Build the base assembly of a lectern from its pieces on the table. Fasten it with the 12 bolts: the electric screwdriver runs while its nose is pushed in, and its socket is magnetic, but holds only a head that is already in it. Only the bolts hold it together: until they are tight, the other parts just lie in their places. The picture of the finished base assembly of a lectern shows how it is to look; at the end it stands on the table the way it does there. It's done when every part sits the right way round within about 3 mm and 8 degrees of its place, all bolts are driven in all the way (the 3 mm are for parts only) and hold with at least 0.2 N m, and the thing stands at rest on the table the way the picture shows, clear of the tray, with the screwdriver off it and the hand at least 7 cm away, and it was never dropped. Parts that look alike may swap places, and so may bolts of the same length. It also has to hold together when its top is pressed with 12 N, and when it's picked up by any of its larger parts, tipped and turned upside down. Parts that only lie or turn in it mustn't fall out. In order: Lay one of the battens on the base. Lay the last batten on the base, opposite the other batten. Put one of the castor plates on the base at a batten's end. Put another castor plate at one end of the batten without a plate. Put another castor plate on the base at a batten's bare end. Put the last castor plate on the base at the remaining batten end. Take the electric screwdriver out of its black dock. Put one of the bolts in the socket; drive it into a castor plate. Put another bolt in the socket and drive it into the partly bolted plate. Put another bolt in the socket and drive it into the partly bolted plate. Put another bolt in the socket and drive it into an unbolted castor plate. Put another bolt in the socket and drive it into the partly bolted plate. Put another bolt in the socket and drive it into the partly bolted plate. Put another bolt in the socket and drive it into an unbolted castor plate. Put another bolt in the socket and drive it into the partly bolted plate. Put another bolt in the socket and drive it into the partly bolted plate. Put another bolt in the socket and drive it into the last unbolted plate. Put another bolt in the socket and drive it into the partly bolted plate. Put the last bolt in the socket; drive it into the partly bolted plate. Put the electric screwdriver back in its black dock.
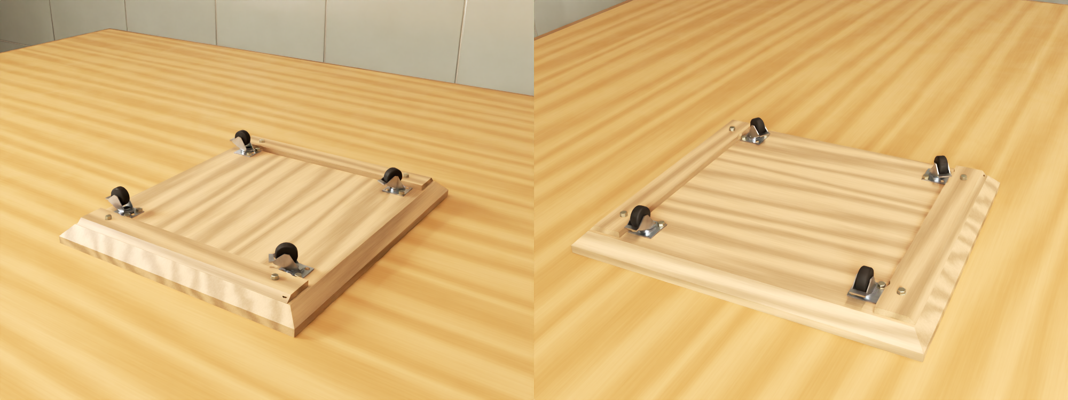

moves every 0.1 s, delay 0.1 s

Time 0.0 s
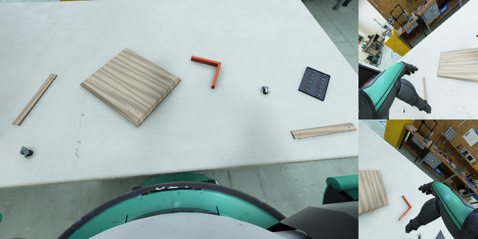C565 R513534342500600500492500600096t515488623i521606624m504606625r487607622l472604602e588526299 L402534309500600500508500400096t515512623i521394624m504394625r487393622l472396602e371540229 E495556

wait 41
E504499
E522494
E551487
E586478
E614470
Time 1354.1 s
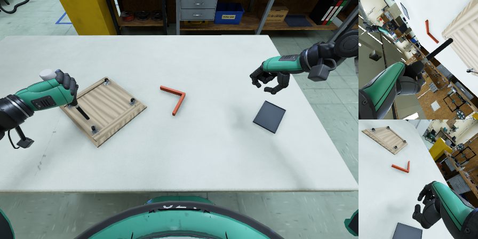C557 R566592338500600500430500571003t517534606i518560608m506544574r490540566l478539559e607576249 L415575340495509599401486496000t534436602i520461566m505463567r490466562l478468559e373547212 E500552

L506466501501522501500r500492494e497501511
L508467486501521501500
L511470474501519501500e504508492
L513474469501517500500
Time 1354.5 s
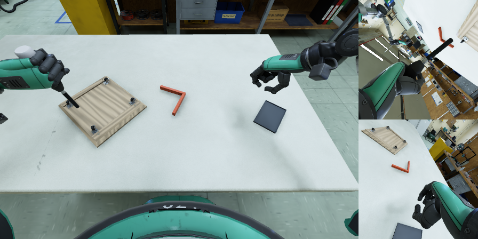C557 R566591338500600500430500571003t517534606i518560608m506544574r490540566l478539559e608575249 L420561335526507596405484527000t534436602i520461566m505463566r491466562l478468559e373548213 E500552

L511479473501514500500
L509484480501511500500
L506490489500506500500r499492494
Lm500492495
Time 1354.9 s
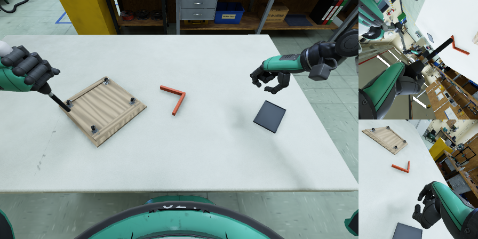C557 R566591338500600500430500571003t517534606i518560608m506544574r490540566l478539559e607575249 L424554326541506591410484541000t534436602i520461566m505463566r491466562l478468559e375550210 E500552

L501499499500501500500
hold
Ll500493490
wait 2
Lr498492494
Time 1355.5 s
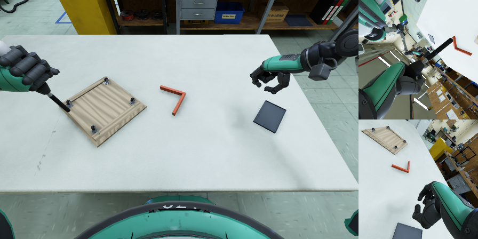C557 R566591338500600500430500571003t517534606i518560608m506544574r490540566l478539559e607575249 L425554326542505591411484542000t534436602i520461566m505463566r490466562l478468559e375550211 E500552

hold
B500501500
B500504500
B499509500
B499514500
L497500499r499492494 B499518500
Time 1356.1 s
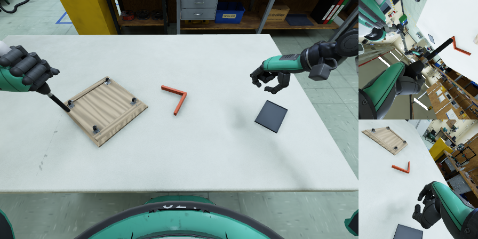C557 R566592338500600500430500571003t517534606i518560608m506544574r490540566l478539559e607575249 L424553326542505591411484542000t534436602i520461566m505463566r490466562l478468559e374550210 E500552

B498523500
B497527500
B497531500
B497535501
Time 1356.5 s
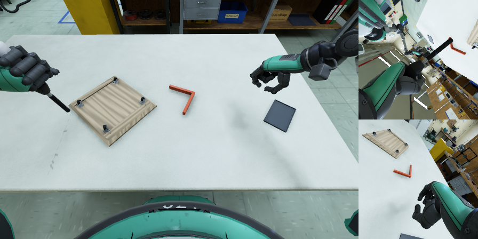C557 R566592338500600500430500571003t517534606i518560608m506544574r490540566l478539559e607575249 L424554326542505591411484542000t534436602i520461566m505463566r490466562l478468559e374550210 E500552

B497540501
Lm500492494r500492494 B497543500
B497546500
Li500493490 B496548500
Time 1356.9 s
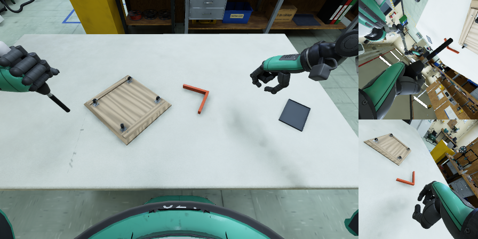C557 R566591338500600500430500571003t517534606i518560608m506544574r490540566l478539559e607575249 L424554326542505591411484542000t534436602i520461566m506463566r491466562l478468559e375550210 E500552

B496551500
B496554500
Lr499492494 B495556500
Ll501493490 B495557500
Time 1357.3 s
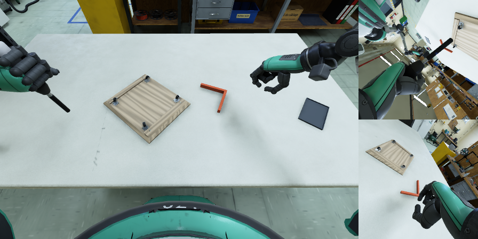C557 R566592338500600500430500571003t517534606i518560608m506544574r490540566l478539559e607575249 L424554326542505591411484542000t534436602i520461566m506463566r491466562l478468559e375550210 E500552

B495558501
B495558501
B495558500
B496559500
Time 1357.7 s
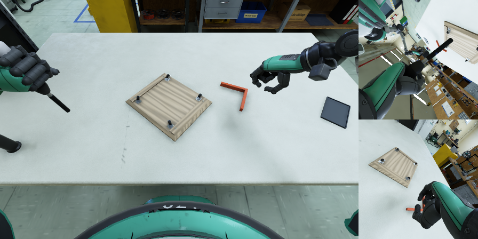C557 R566591338500600500430500571003t517534606i518560608m506544574r490540566l478539559e607575249 L424554326542505591411484542000t534436602i520461566m506463566r491466562l478468559e375550210 E500552

Lr498492494 B496559500
B495558500
B495556501
B496554501
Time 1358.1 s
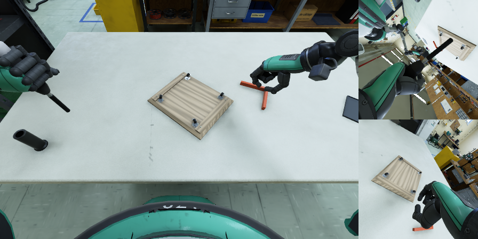C557 R566591338500600500430500571003t517534606i518560608m506544574r490540566l478539559e608575249 L425554326542505591411484542000t534436602i520461566m506463566r490467562l478468559e375550210 E500552

Ll500493490 B496553500
B496551500
B496548500
Lm499492495 B496544500
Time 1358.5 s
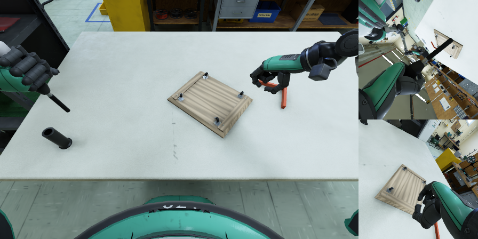C557 R566591338500600500430500571003t517534606i518560608m506544574r490540566l478539559e608575249 L425554326542505591411484542000t534436602i520461566m506463566r490467562l478468559e375550210 E500552

Lr499492494 B497541500
Ll501493490 B497538501
B497534501
B498530500
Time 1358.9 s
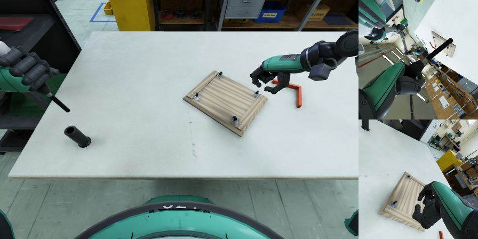C557 R566591338500600500430500571003t517534606i518560608m506544574r490540566l478539559e608575249 L425554326542505591411484542000t534436602i520461566m505463566r490467562l478468559e375550210 E500552

Lm500492495 B498526500
Lr500492494 B498521500
B499517500
B499512500
